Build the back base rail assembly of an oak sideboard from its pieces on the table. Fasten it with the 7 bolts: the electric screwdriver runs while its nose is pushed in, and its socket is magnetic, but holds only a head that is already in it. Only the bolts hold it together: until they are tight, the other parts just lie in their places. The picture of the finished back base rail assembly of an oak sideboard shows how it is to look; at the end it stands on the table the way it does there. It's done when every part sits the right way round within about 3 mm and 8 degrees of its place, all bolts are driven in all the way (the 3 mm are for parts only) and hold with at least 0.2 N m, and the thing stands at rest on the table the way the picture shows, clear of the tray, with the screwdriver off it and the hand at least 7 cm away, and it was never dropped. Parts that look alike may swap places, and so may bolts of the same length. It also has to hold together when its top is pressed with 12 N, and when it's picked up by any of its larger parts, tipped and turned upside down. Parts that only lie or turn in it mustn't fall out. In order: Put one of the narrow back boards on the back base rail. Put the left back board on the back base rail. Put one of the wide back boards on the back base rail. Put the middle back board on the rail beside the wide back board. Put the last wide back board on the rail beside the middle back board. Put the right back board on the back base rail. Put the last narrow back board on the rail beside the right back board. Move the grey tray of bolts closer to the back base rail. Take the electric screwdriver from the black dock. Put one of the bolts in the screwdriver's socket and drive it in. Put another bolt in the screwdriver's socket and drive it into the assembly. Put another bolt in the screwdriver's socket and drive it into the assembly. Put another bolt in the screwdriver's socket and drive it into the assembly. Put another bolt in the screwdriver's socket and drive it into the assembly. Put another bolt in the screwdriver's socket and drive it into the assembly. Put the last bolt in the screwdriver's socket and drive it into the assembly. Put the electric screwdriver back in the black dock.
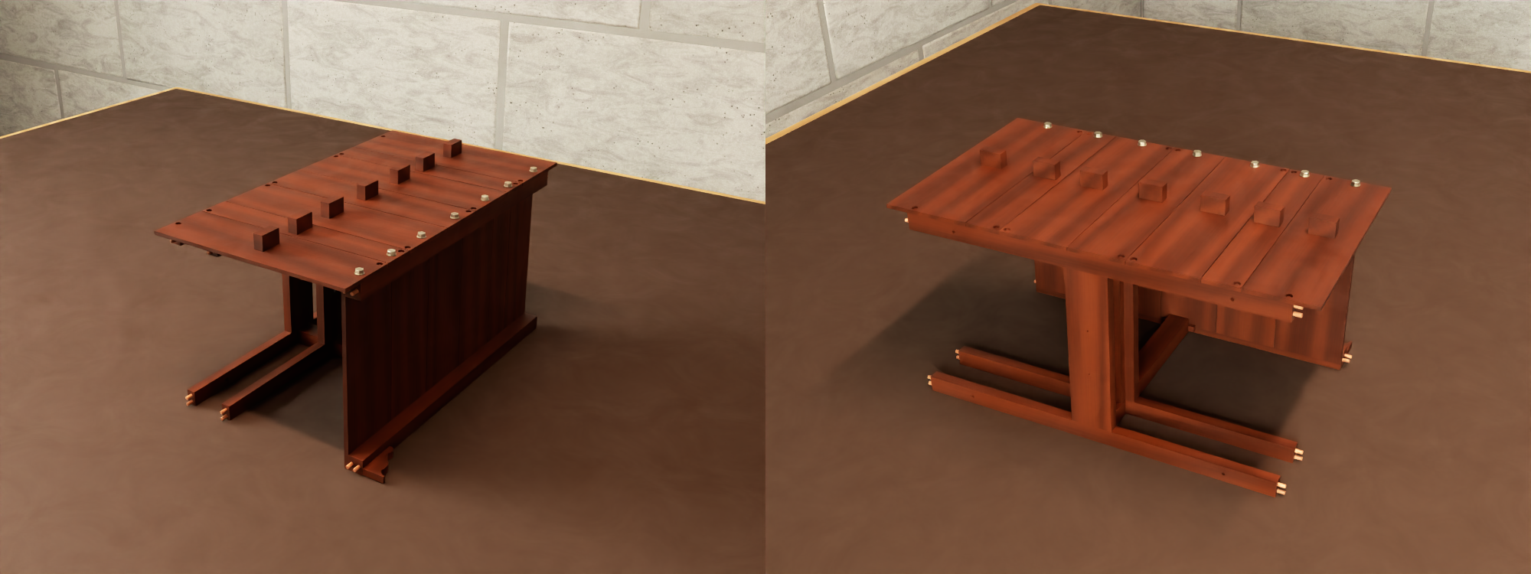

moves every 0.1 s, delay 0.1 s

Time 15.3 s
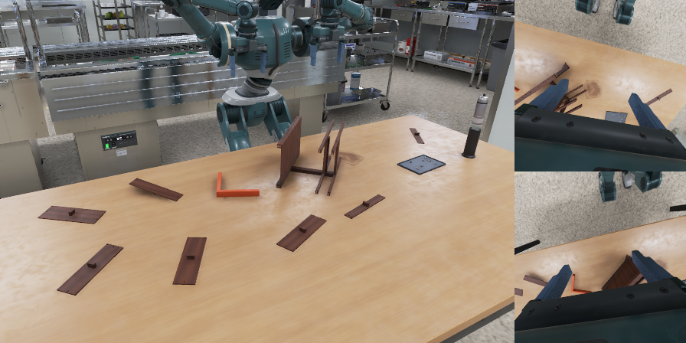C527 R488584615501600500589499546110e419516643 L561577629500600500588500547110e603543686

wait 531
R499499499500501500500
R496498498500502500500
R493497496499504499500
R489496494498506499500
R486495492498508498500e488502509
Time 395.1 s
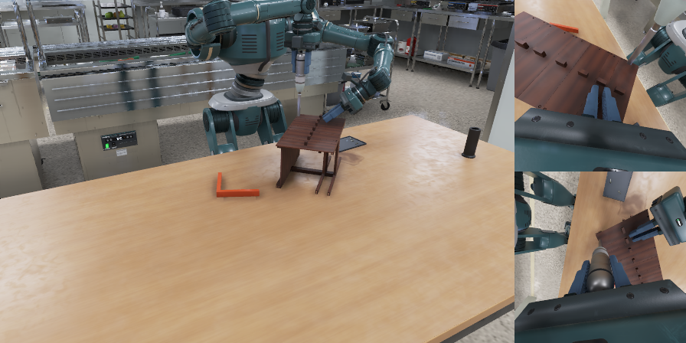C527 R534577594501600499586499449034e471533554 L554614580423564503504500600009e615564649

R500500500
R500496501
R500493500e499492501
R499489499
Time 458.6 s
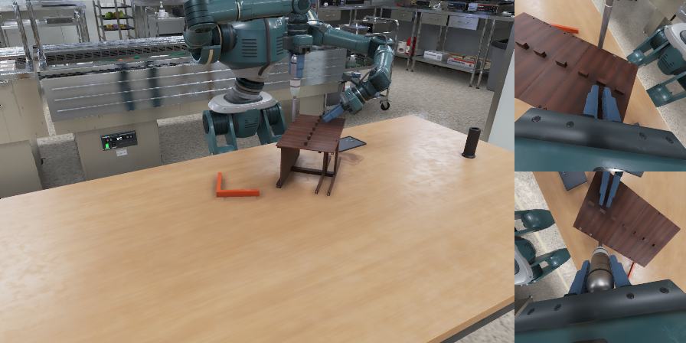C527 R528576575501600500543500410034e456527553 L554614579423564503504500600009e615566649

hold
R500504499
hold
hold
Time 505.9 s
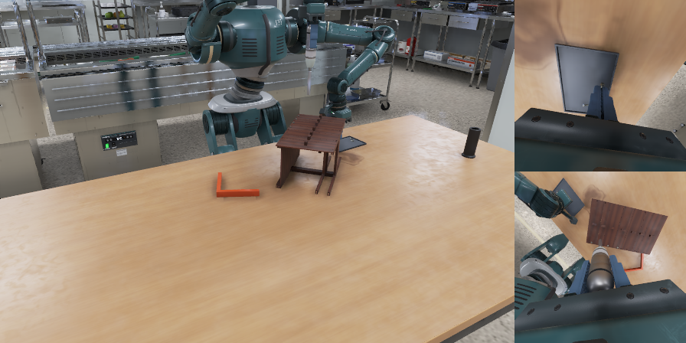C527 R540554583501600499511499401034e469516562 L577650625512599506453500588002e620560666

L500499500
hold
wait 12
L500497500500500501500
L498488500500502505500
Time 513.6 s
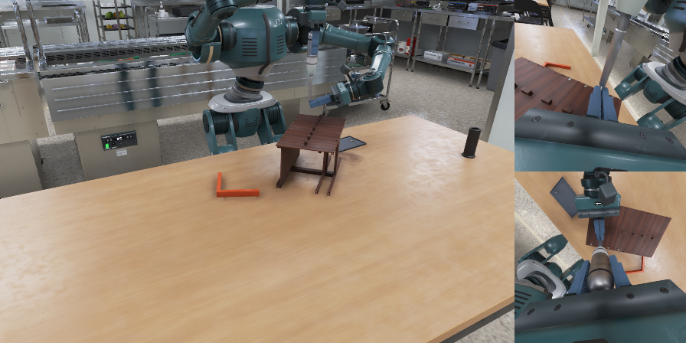C527 R541559583501600500509499400034e470518561 L541602584407535504504499600002e616566651

R500500499500493500500
R500500500499490500500
hold
hold
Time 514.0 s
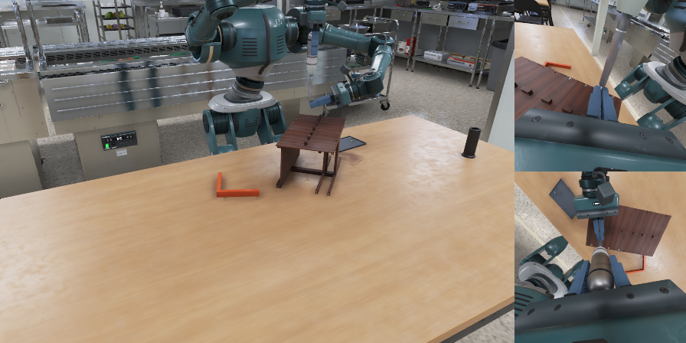C527 R541559583501600500510499401034e470518561 L541602584407536504504499600002e616566651

hold
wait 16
L500500500500500500514
L500500500500500500508
hold
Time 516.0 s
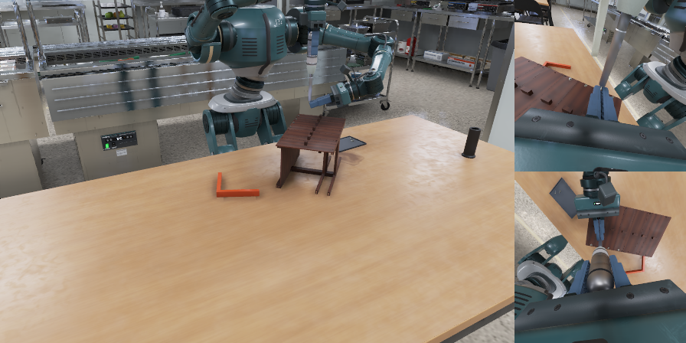C527 R541559583501600499511499401034e470518561 L541602584407536504504499600006e616565651

hold
R500496501
R500490501
R499486499
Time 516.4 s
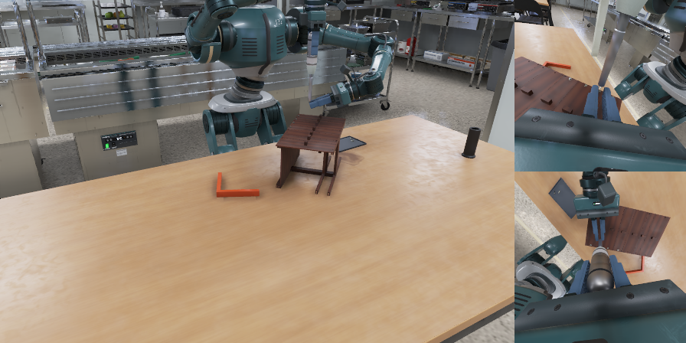C527 R541559583501600499511499401034e470518561 L541602584407536504504499600009e616566651

R497488496
R493493490 L498502501499500498500
R486500482 L496506502499500493500
R480507474 L493511502499500486500
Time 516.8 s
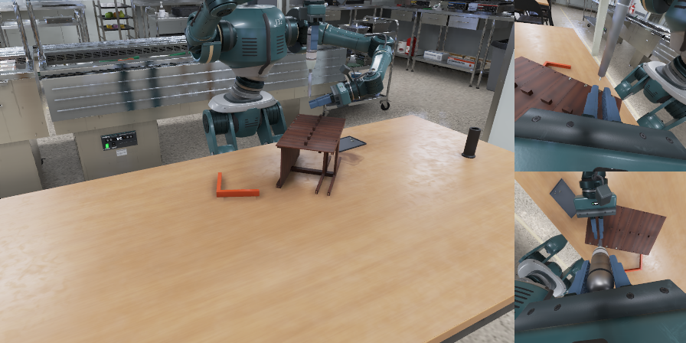C527 R540555581501600499511499401034e469517561 L541603584407536504504500600009e616565651

R476512468 L489517502499500480500
R474515465 L489520503499500480500
R473517465 L492519502499500485500
R475518466 L496516501500500491500
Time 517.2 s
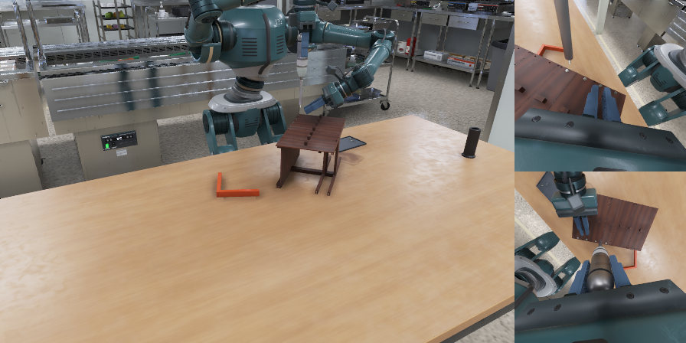C527 R530560568501600499511499401034e458521555 L537609585418558503504500600009e615559648

R477519470 L499511501
R482518477 L500506501
R489516486e487507497 L500504500
R496512493 L500504500
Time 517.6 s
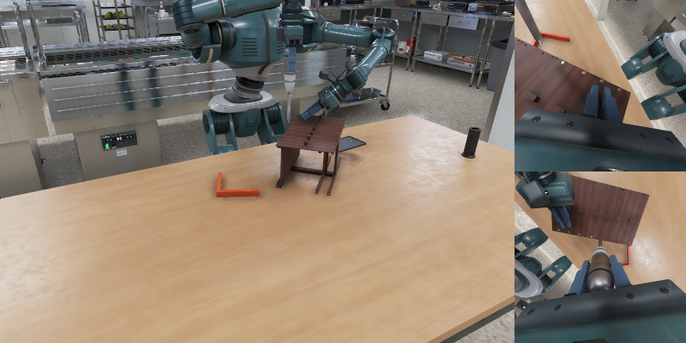C527 R521568555501600499511499401034e447528551 L536614585423564503504499600009e614559646

hold
R500501499
hold
hold
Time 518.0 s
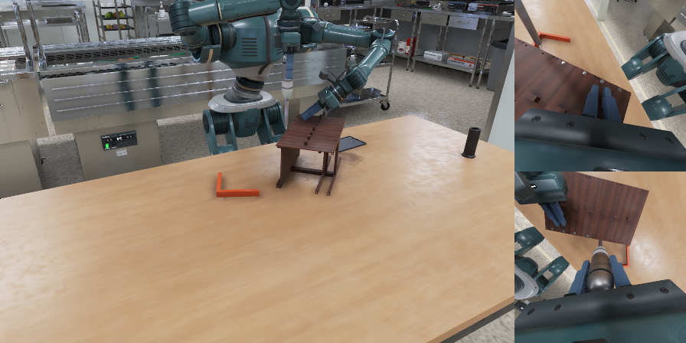C527 R520571554501600499511499401034e445529551 L536614585423564503504500600009e614559646

hold
L500504500500500499500
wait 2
R500499500
hold
L500504501
hold
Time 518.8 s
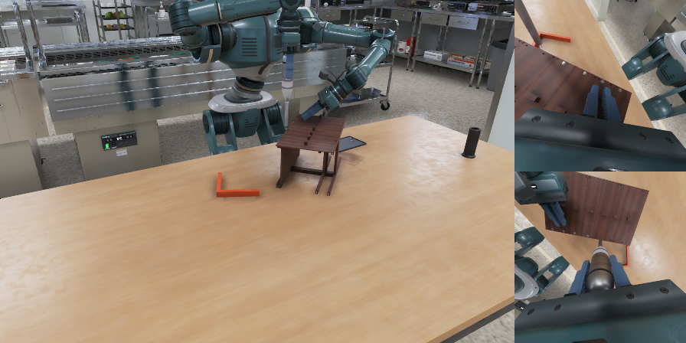C527 R520571554501600499511499401034e445529551 L536614585423564503504500600009e614559646

hold
hold
hold
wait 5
R501501500
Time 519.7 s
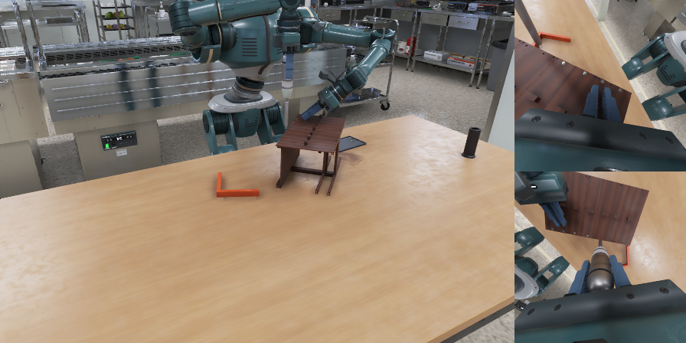C527 R520571554501600499511499401034e445529551 L536614585423564503504500600009e614559646

R503505500
R503507500
R502505500
R501503500
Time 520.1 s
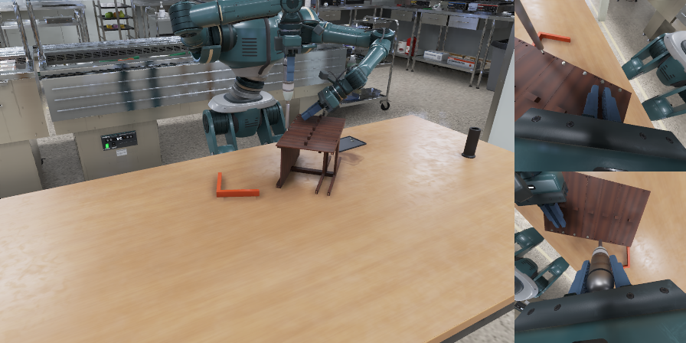C527 R521574554501600499511499401034e446530551 L536614585423564503504500600009e614559646

R500502500
R500501500
R500500500501500500500
hold
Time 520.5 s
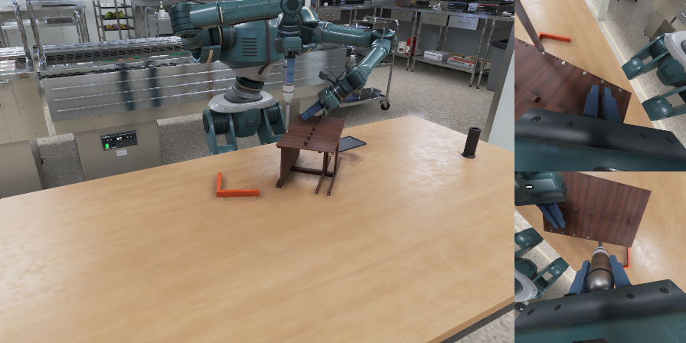C527 R521575554501600499511499401034e446530550 L536614585423564503504500600009e614559646

hold
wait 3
R500500500
R501503500
R501505500
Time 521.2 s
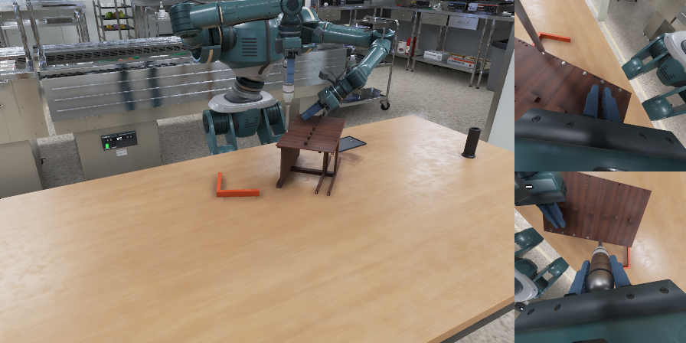C527 R521575554501600499511499401034e446531550 L536614585423564503504500600009e614559646

R500506500
R500506500
R500506500
hold
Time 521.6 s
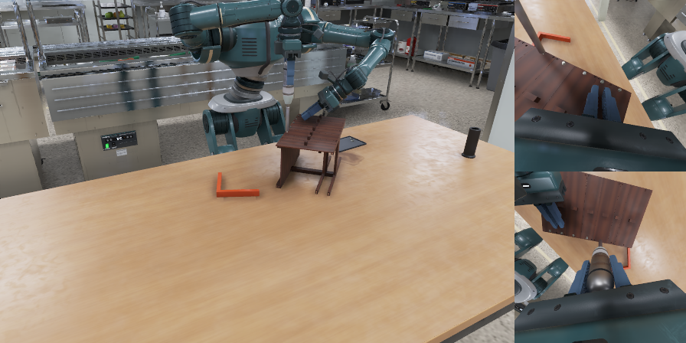C527 R521576554501600499511499401034e446531550 L536614585423564503503500600009e614559646

hold
R501505500
hold
hold
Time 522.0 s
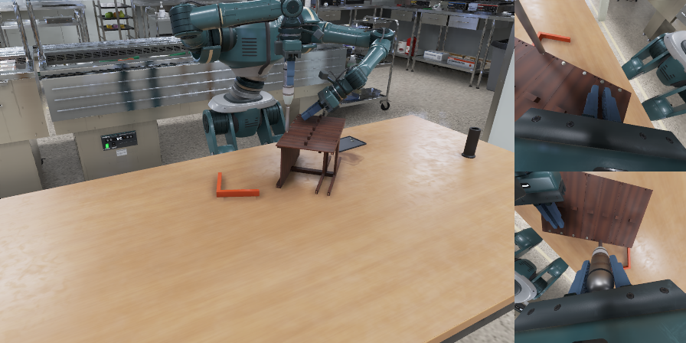C527 R521576554501600499511499401034e446531550 L536614585423564503504500600009e614559646

R500505500
hold
hold
hold
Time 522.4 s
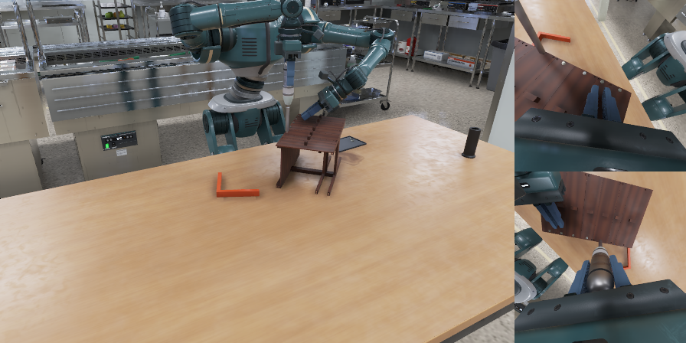C527 R521577554501600499511499401034e446531550 L536614585423564503504500600009e614559646

R500505500
hold
R500506500
hold
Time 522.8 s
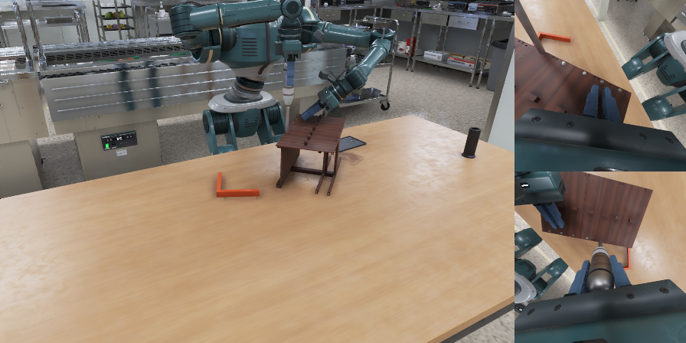C527 R521577554501600499511499401034e446532550 L536614585423564503504500600009e614559646

R501505500
hold
hold
hold
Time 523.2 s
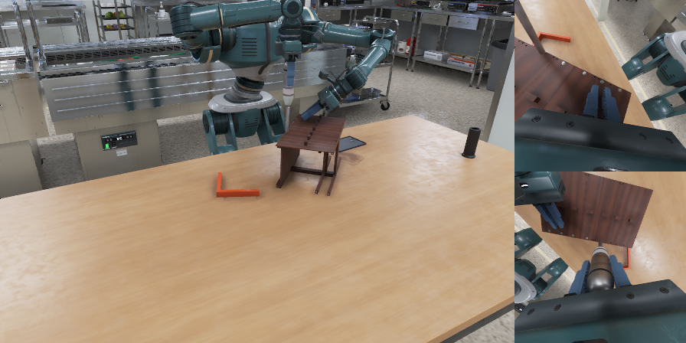C527 R521577554501600499511499401034e446532550 L536614585423564503504500600009e614559646

R500505500
hold
hold
hold
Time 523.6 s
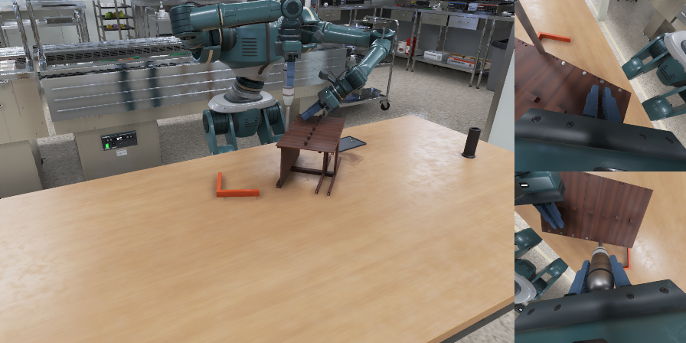C527 R521577554501600499511498401034e446532550 L536614585423564503504500600009e614559646

R500506500
hold
hold
hold
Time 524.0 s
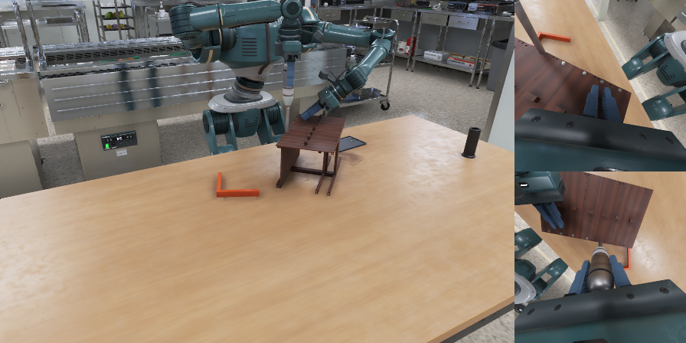C527 R521577554501600499511498401034e446532550 L536614585423564503504500600009e614559646

hold
hold
hold
hold
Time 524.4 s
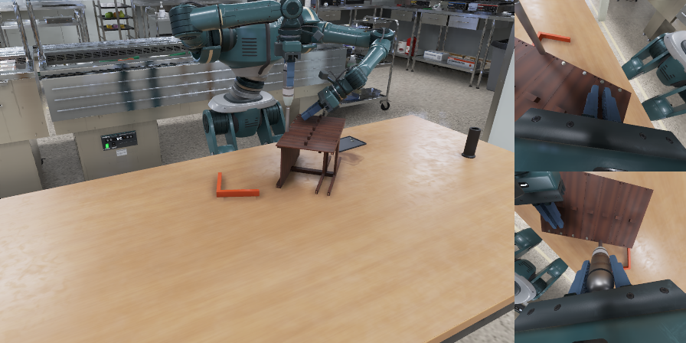C527 R521577554501600499511498401034e446532550 L536614585423564503504500600009e614559646

hold
R501506499
hold
R500505500
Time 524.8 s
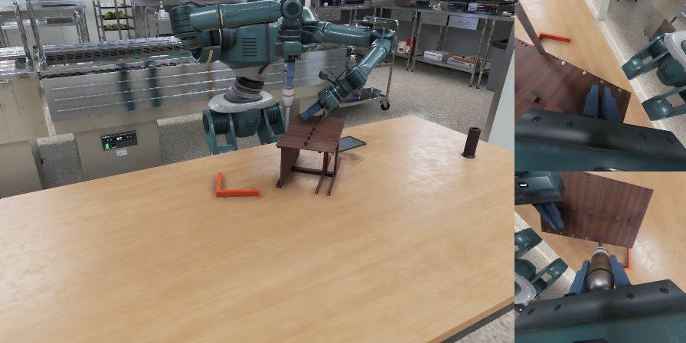C527 R521577554501600499511499401034e446532550 L536614585423564503504500600009e614559646

R500505500
hold
hold
hold
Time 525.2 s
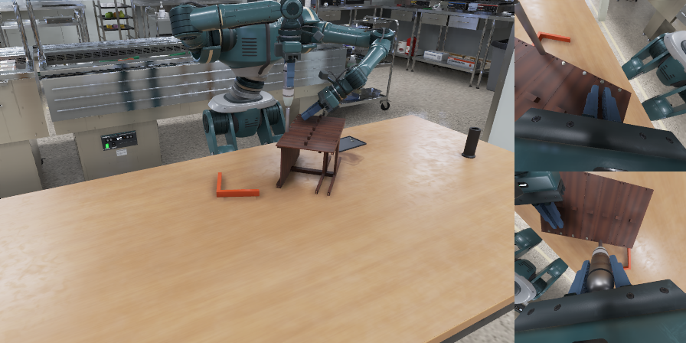C527 R521578554501600499511499401034e446532550 L536614585423564503504500600009e614559646

R500506500
hold
hold
hold
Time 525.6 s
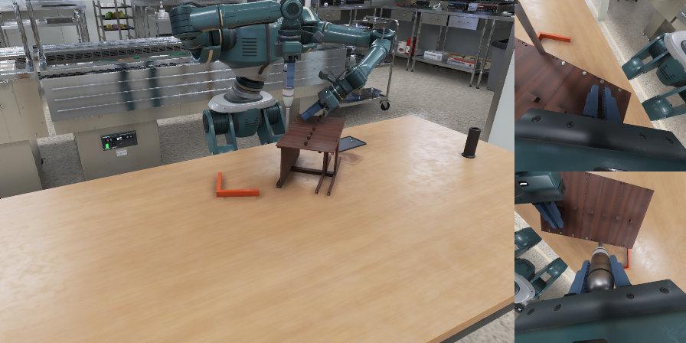C527 R521578554501600499512499401034e446532550 L536614585423564503504500600009e614559646

R501505500
hold
hold
hold
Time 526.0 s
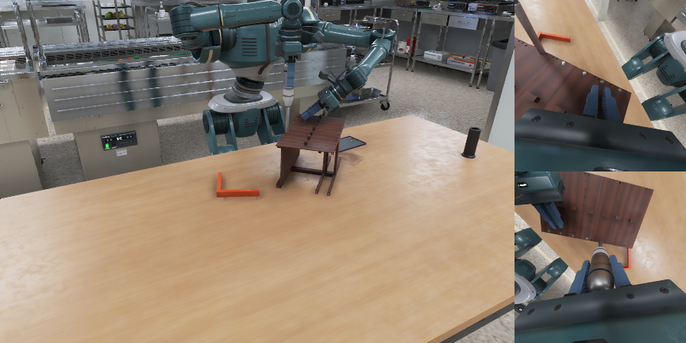C527 R521578554500600499511499401034e446532550 L536614585423564503504500600009e614559646

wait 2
Re508550491
Le500498499
hold
R500502499
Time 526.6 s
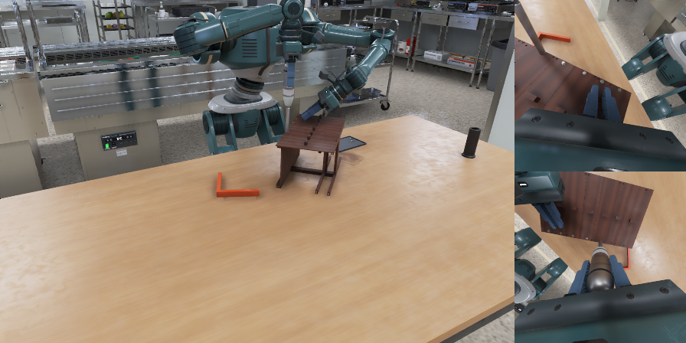C527 R521578554500600499511499401034e449543548 L536614585423564503503500600009e614559646

R500497500e498494501
R500493500
R499491501e498487502
R497487501
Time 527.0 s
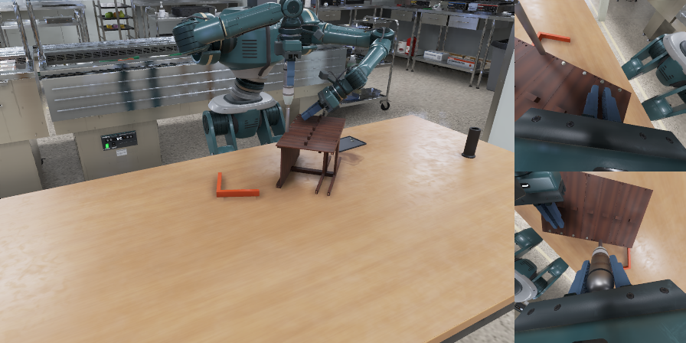C527 R521576554501600499511499401034e448542548 L536614585423564503504500600009e615559646

R496488501e495486502
R497493500
hold
hold
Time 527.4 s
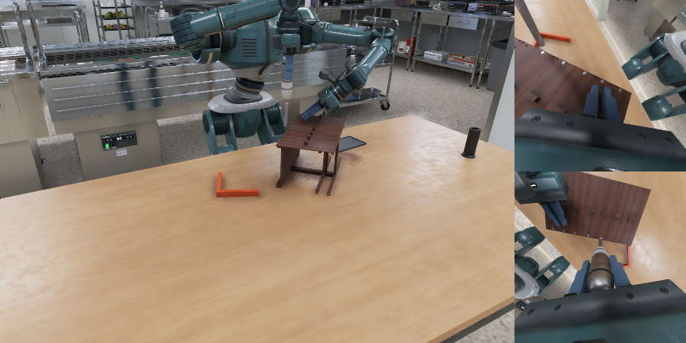C527 R519572554501600500511500401034e447537549 L536614585423564503504500600009e614558645

hold
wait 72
R503494503e502492502 L500502501
R506488509e505482505 L500500501
R514482519 L500493501
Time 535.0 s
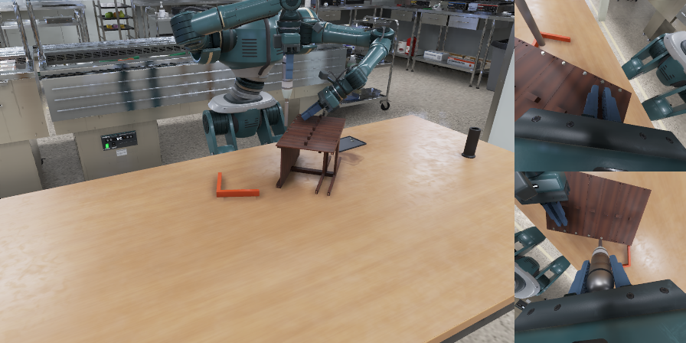C527 R520571555501600500511500401034e447536549 L536614585423564503504500600009e614558645

R521479528e522477509 L500485501
R526476535e527470514 L503481503502499499500
R527476539 L508484507504497498500
R527478538 L519488516509493494500
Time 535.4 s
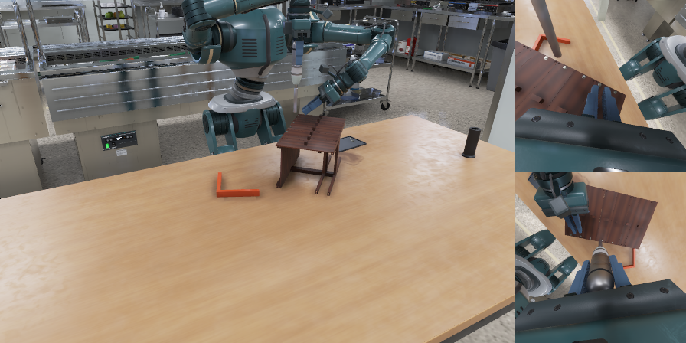C527 R529562567500600500511499401034e455526553 L537608586424565503502498600009e615555646

R526479537 L532491526516488490500
R521483530 L541495533520484487500
R514488521 L544498537521482486500e509479539
R507493511 L546500538521480485500
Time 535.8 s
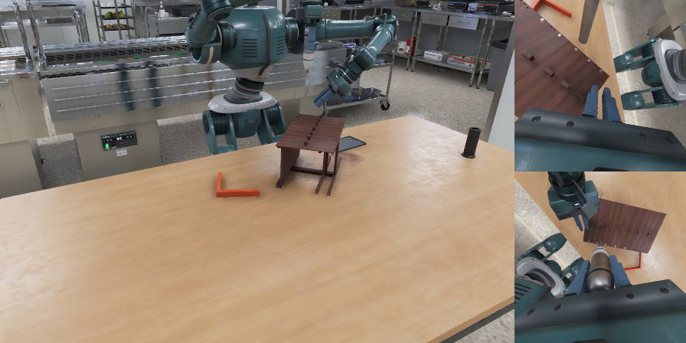C527 R539555581500600500511499401034e467519560 L550605597433574506482477596009e619548657

L546500538521479485500
L545505537520478484500
R500499500 L546510536520476482500e501494534
L542517532519475481500
